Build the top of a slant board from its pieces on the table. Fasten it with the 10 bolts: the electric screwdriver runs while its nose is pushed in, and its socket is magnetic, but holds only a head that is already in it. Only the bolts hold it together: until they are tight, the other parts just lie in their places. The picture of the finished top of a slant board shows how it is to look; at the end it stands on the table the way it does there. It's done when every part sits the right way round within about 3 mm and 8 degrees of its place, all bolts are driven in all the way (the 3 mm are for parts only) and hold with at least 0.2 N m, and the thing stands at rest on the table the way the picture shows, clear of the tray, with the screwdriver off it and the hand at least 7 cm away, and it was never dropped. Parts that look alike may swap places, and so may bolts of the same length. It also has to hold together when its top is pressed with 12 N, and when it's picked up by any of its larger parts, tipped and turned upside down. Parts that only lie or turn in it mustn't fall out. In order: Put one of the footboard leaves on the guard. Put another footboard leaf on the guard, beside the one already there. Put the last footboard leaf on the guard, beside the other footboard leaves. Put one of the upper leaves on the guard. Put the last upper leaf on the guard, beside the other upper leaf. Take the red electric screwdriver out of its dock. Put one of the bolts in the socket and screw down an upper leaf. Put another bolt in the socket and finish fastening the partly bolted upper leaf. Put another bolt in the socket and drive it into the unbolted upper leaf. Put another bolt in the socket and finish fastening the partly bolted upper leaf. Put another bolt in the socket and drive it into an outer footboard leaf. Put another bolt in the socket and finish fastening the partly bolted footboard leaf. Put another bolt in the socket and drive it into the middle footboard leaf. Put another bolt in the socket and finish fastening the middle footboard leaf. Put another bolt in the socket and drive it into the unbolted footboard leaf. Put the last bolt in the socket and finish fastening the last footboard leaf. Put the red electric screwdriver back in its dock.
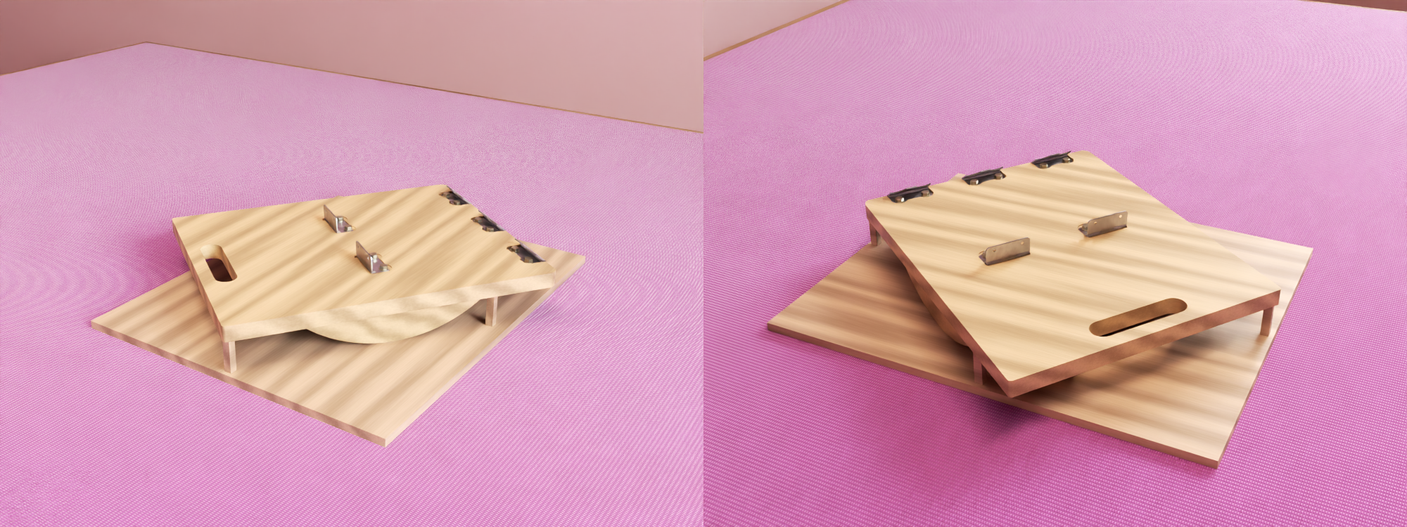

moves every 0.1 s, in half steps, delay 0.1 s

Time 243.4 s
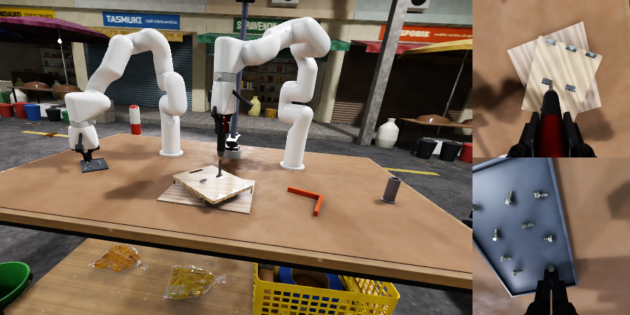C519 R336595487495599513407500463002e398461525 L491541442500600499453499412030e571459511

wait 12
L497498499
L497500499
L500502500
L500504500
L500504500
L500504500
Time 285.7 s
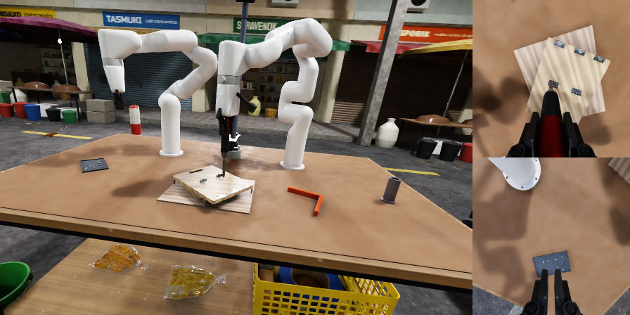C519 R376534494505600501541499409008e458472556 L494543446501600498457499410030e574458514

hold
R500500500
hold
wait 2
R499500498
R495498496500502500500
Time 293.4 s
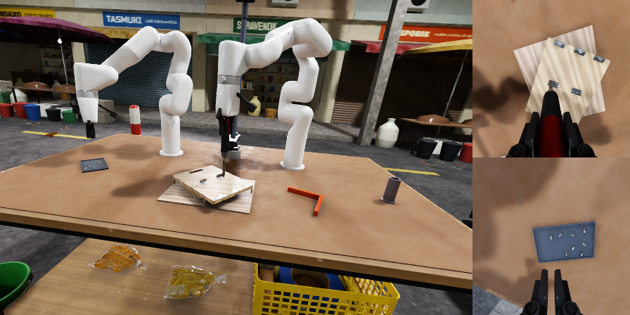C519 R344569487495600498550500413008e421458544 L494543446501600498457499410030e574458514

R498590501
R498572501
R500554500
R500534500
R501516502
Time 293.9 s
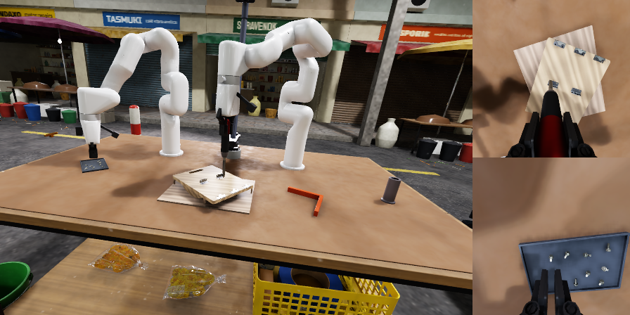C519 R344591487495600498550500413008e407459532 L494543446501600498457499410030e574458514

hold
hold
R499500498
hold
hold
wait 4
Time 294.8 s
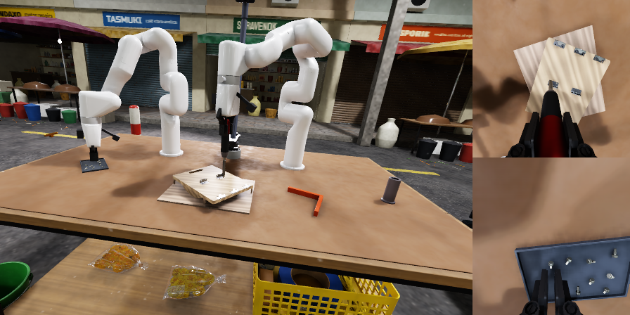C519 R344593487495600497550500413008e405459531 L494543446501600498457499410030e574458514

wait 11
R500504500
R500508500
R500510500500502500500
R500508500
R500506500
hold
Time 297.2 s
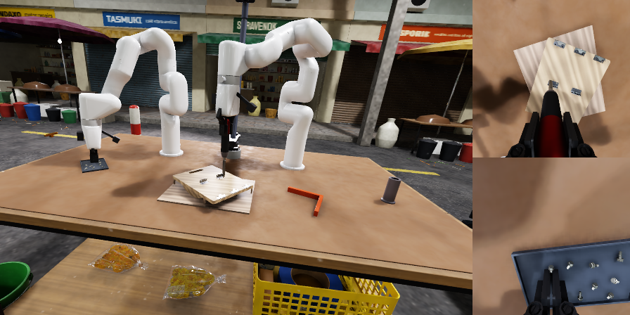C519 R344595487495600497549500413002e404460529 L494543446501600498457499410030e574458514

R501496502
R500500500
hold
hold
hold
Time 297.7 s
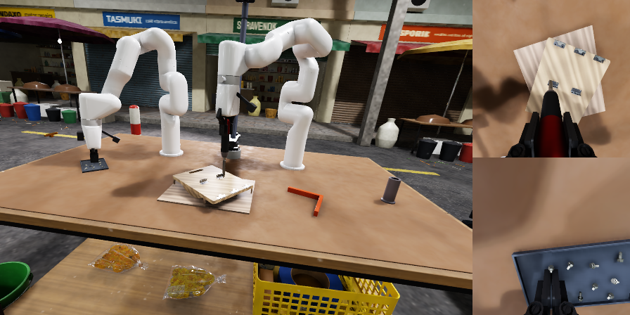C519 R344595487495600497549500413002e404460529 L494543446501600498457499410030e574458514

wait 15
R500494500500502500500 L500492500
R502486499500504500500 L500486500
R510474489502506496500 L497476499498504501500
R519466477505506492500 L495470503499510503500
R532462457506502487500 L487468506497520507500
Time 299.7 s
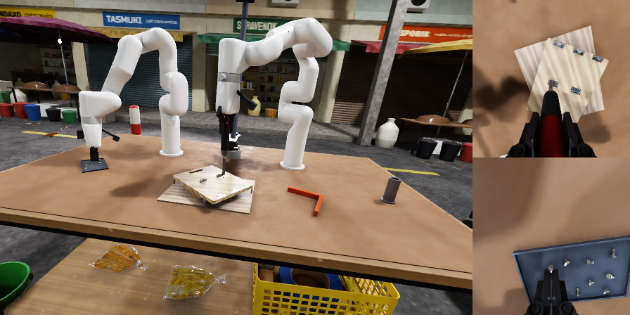C519 R344593487495600498547500412002e406459531 L494541446500600498457499410030e574458515

R549464445508498481500 L483474506495528508500
R563468434511498479500 L480482510494534509500
R572470426512496477500 L474484511491542512500
R578476432511498475500 L472488512491544512500
R585480435512500474500 L472488512488544512500e518500506
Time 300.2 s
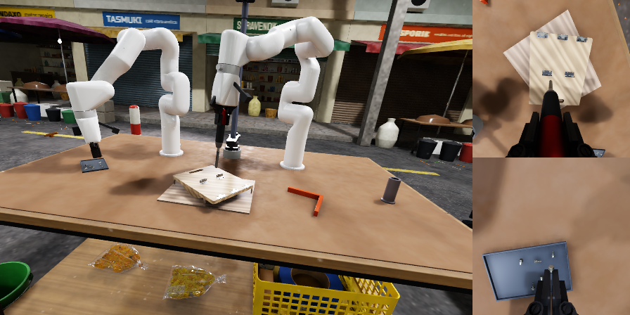C519 R358583471511599506547500412002e409459530 L489534448491599494433490427030e577458518

R590484444512502474500 L469488511487542510500
R597486448512502474500 L464488514487544510500
R595488457512504477500 L464490517485542509500
R600492461512502474500 L461488517483542510500
R605496469512502474500 L455490522483544510500
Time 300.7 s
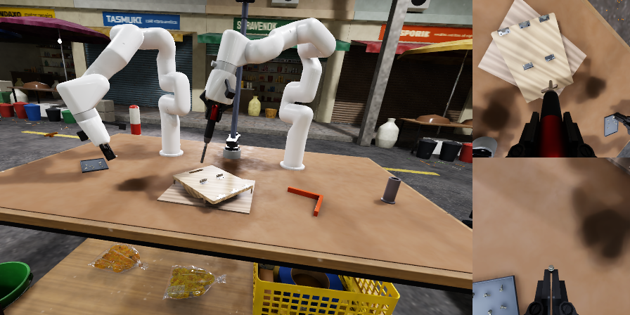C519 R380578457531594515545499411002e407460522 L481532452480597489412477458030e580458519

R605498476513502476500 L454494521482542509500
R606500483513502476500 L444494524481540507500
R607504492512502474500 L439498530481538507500
R601508497512504477500 L441504526485530507500
R600510503510504478500 L446508519487524506500
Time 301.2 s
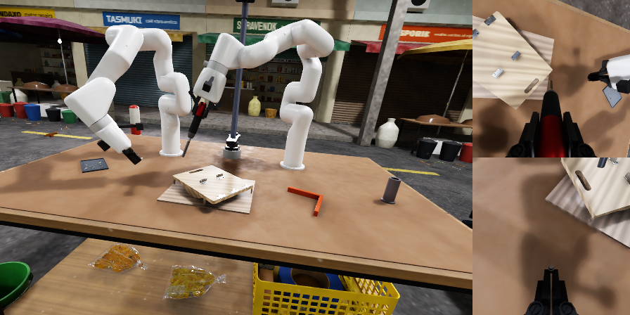C519 R411578450553581526544500410002e406463514 L466530459466592483406466503030e579458519

R587514508509502480500 L459518513490516503500
R563512508506502487500 L471516506495508503500
R543510509505500492500 L484514500
R525506506502500496500 L493510500
R509504504 L497502499
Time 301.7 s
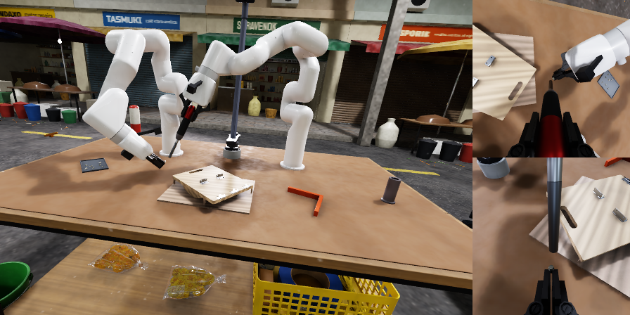C519 R432581451564570531542501409002e406465510 L456535462461590482408464518030e573458516

hold
hold
hold
hold
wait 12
L497502499
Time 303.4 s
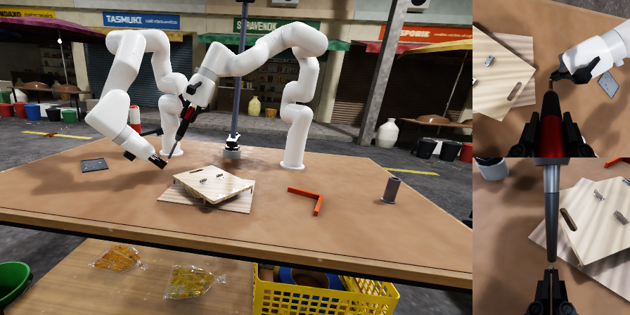C519 R433581452565569531542501409002e406465509 L456535462461590482408464518030e572458516

L495508499
L495512499
L495508499
L496506498
hold
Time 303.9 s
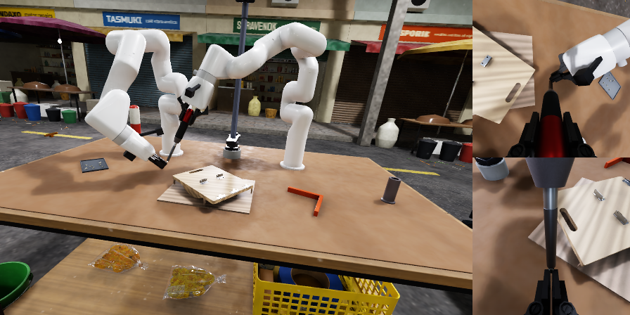C519 R433581452565569531542501409002e406465509 L455538462461590482408464518030e571458515

L499502498
hold
L500502500504488502500
L500502500511468507500
L500502500518454510500
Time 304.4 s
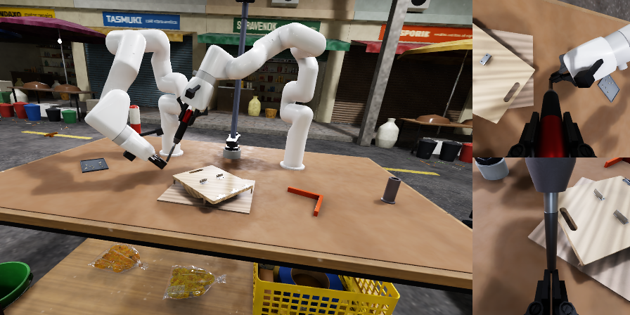C519 R433581452565570531542501409002e406465509 L454538462461590481408462511030e570459515

L502502499521450511500
L500500500521450511500
L500500500521450511500
L500500500521450511500
L500502500521450511500
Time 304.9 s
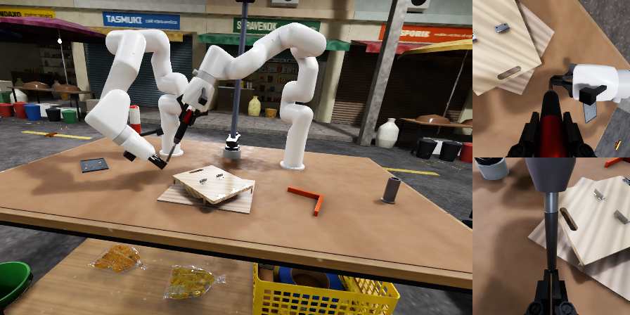C519 R433581452565570531542501409002e406465509 L455538461461590481419457461030e570459515

R500498500 L498502501520450509500
L500502500521450511500
L500502500521452511500
L500502500521450511500
L498502501516462507500
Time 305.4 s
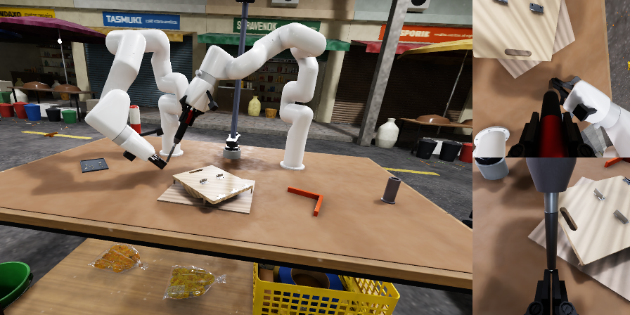C519 R433581452565570531542501409002e406465509 L455538461462590481451463421030e570459515

L499502498504488502500
hold
L500502500
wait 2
L499502498
hold
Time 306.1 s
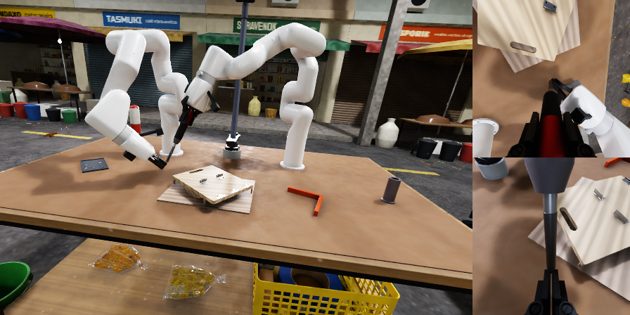C519 R433581452565570531542501409002e406465509 L455538462462590481460465415030e570459515

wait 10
L500500500
L503498501
L503496501
hold
L499498498
L497500499
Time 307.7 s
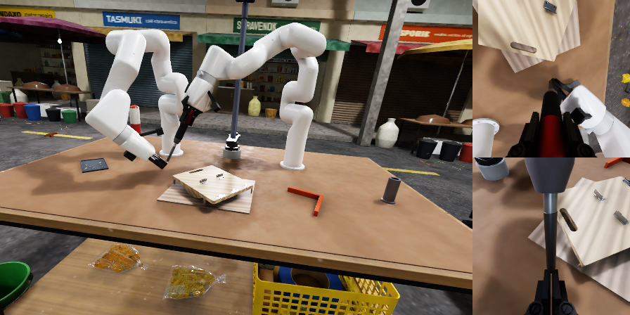C519 R433581452565569531542501409002e406465509 L455538462462590481460465415030e571458515

L497502499
L499504498
L500504500493512497500
L500502500486534492500
L500502500480546491500
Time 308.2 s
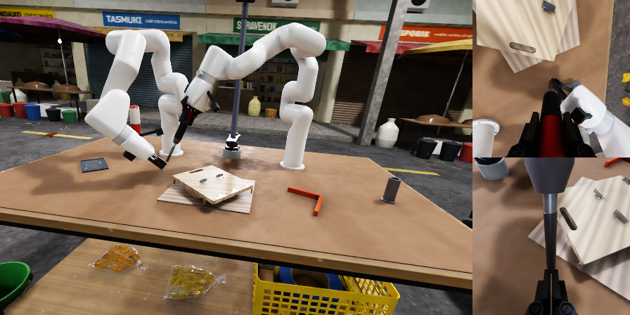C519 R433581452565570530542501409002e406465509 L455538462462590481459465416030e570459515

L499502498479550489500
L499502498479550489500
L499502498479548489500
L500502500478548490500
L500502500478550490500
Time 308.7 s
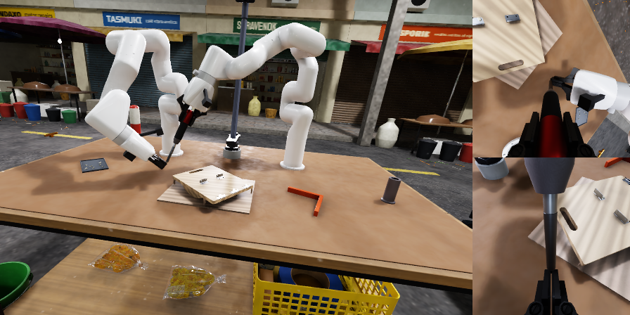C519 R433581452565570530542501409002e406465509 L454538462461590481423457454030e570459515

L499500498479550489500
L499498498479550489500
L500498500478548490500
L500500500478548490500
L499500498486534492500
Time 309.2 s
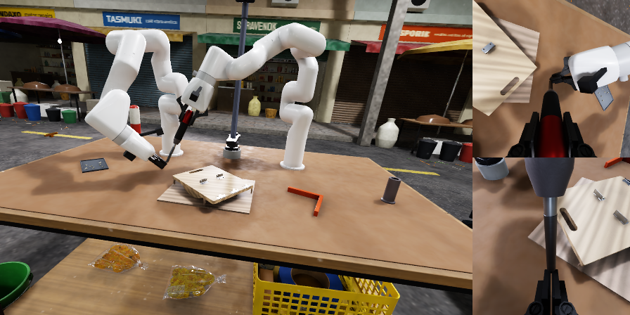C519 R433581452565569531542501409002e406465509 L454539462461590481408460503030e570459515

L499500498496512498500
L499500498500498500500
hold
L500500500500498500500
hold
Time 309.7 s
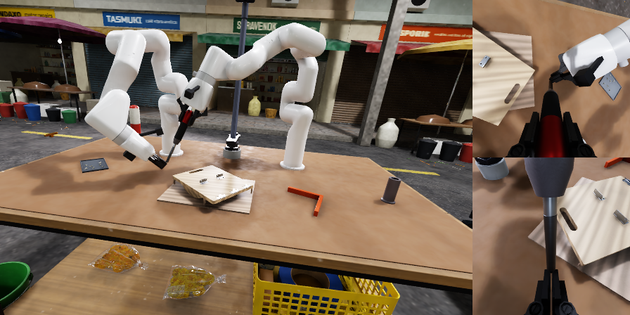C519 R433581452565570531542501409002e406465509 L454539462461590481408464518030e570459515

hold
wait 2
R500500500500500500514
R500500500500500500503
R500498500
R492494498 L503492498500498500500
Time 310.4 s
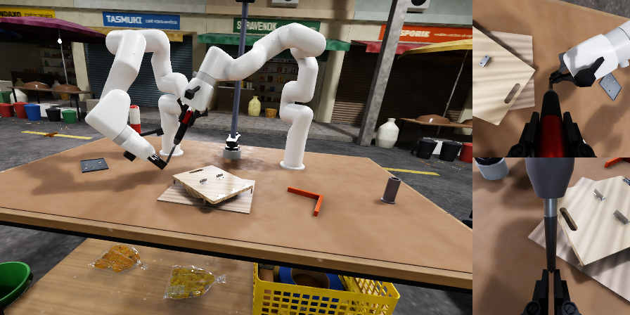C519 R433581452565570531542501409011e406465509 L454539462461590481408464517030e570459515

R482488497498500501500 L507482496503494501500
R462484502497502507500 L515476486509484499500
R445480510496502512500 L522476475514474496500
R422482521495504519500 L530478461519462493500
R411484530494504525500 L532482453524452493500
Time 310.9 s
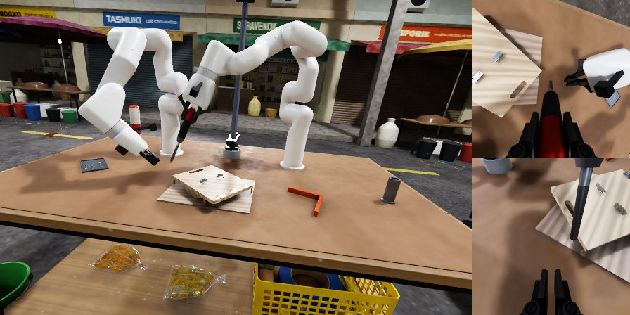C519 R423577453561574528541501409008e407463513 L458535458466592483406465501030e571458515

R401492537493506527500 L536490448524446490500
R398496540491504528500 L537490445523444488500
R398502543493504530500 L536494443521444488500
R395504542491506531500 L538498440518442487500
R396510541490506530500 L538502442517442485500
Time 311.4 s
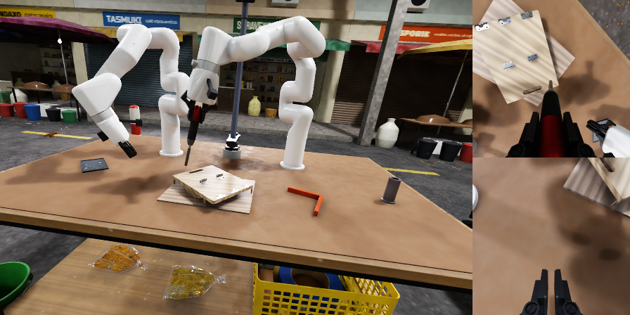C519 R396576464540589519535504406008e411459528 L468533443483598491417481447030e566460510

R398516540490506530500 L534502447514444485500
R398520540489506532500 L529510452511450487500e465516472
R400522539488506531500 L526518461507460489500
R401526541488506531500 L517524474505472492500
R403530540488506531500 L510524485503484493500
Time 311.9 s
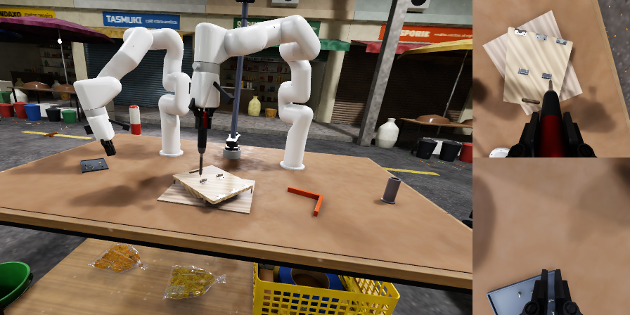C519 R369581475516598508528503404008e414458536 L476536430498600498448497415030e558464502

R411534535489506528500 L503520493501492497500
R423538530491506524500 L499512498
R447538520492504519500 L500506500
R466532513496502512500
R484526508497500507500
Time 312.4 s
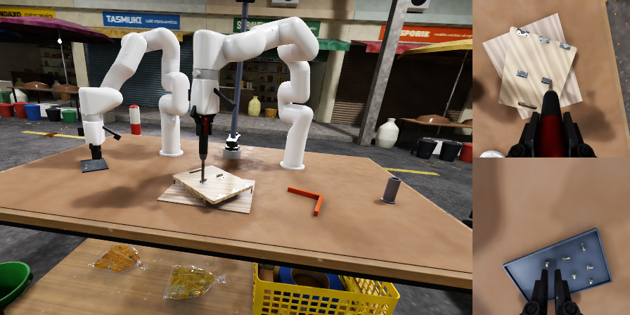C519 R350589483497600500523501403008e409458533 L477540428500600498453499412030e556465500

R494516501
R500508500
hold
hold
hold
hold
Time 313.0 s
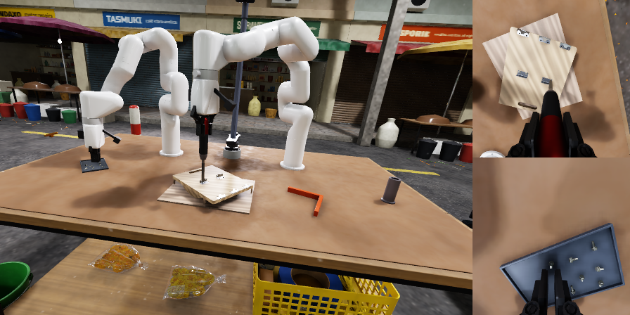C519 R347593484494600499523500403008e406459531 L477540429500600498453499412030e556465500

hold
hold
hold
hold
hold
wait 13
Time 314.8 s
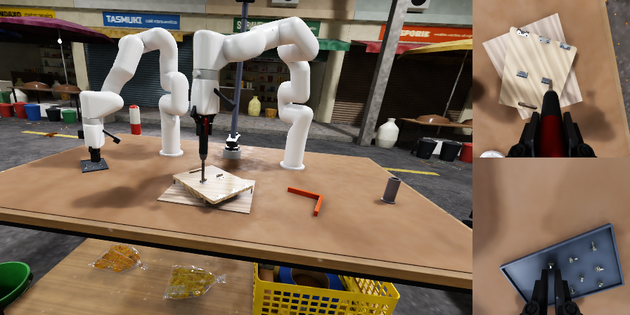C519 R348593484494600499523500403008e406459531 L477540429500600498453499412030e556465500

hold
hold
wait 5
R500502500
R500506500500502500500 L500500500
R500510500 L501504502
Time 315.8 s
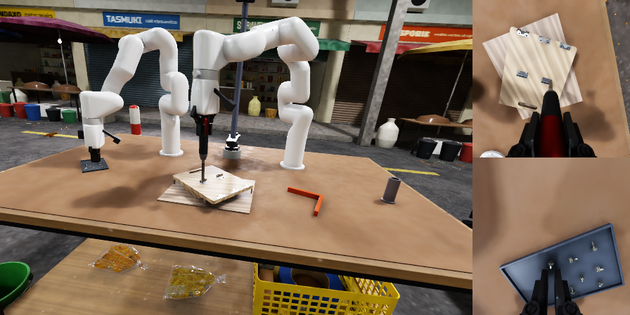C519 R347593484494600499523500403008e406459531 L477540429500600498453499412030e556465500

R500510500500502500500
R500508500 L500502500
R500504500
R500504500 L500504500
L500504500
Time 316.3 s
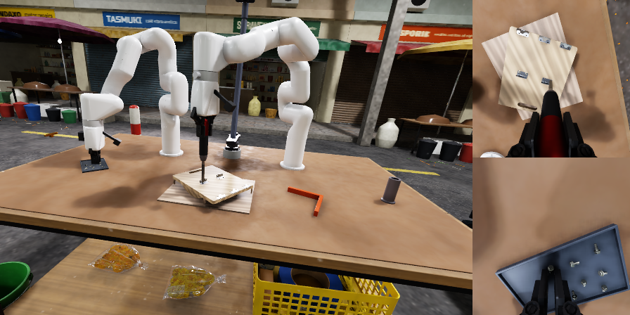C519 R347595484494600499521500402008e405459529 L477541429500600498453498412030e556465500

R500502500500500500495 L500506500
L502506499
L503508501
L503510501
R500496500
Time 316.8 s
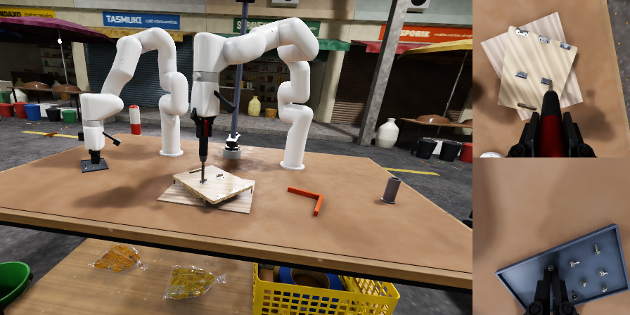C519 R347595484494600499521500402002e405459529 L477542428500600498453498412030e556465500

hold
R500504500
hold
hold
hold
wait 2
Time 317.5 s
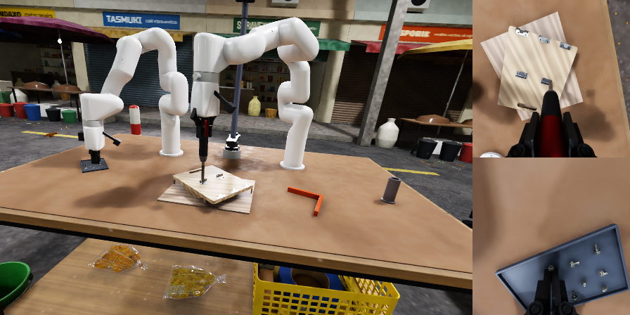C519 R347595484494600499521500402002e405459529 L477542428500600498453498412030e556465500

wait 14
L501504502
L501500502
L501496502
L501494502
L500492500
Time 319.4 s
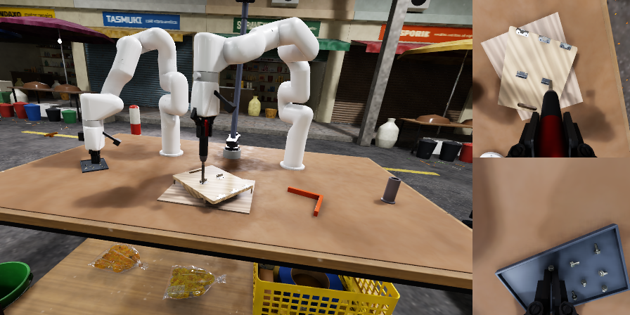C519 R347595484494600499521500402002e405459529 L477542429500600498453499412030e556465500

L499490498
hold
hold
hold
hold
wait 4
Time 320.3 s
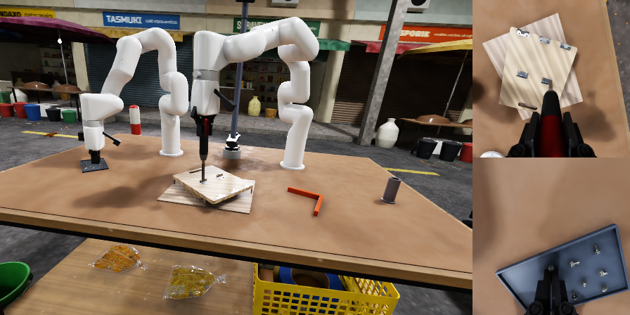C519 R347595484494600499521500402002e405459529 L477541429500600498453499412030e556465500

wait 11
L500500500
hold
L500502500
L500502500
L500504500
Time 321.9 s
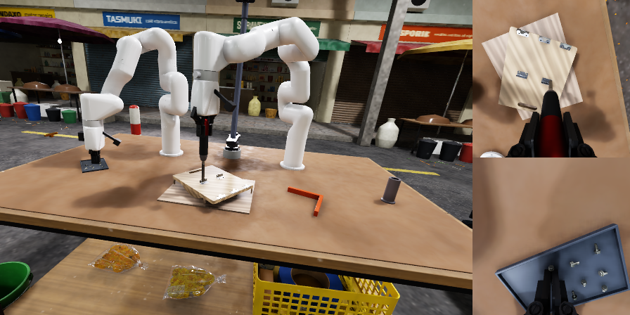C519 R347595484494600499521500402002e405459529 L477541429500600498453499412030e556465500

L500504500
L500504500
L500506500
L503508501
L503510501
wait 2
